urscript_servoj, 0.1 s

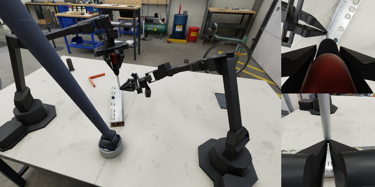R joints 50 28 96 86 56 63, 273 45 127, -36 86 -36, 92 38 1, 2. L joints 63 17 60 0 98 107, 264 64 257, 4 -7 -100, -69 72 -7, 34. Camera -310 -211 571, 77 20 -60, 26 -97 1
servoj([0.8706, 0.4872, 1.6671, 1.4950, 0.9807, 1.0924]) # right
rq_move(248) # right
servoj([1.1073, 0.3017, 1.0549, -0.0024, 1.7100, 1.8759]) # left
rq_move(123) # left

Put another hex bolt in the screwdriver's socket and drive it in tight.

rq_move(235) # right
rq_move(162) # left
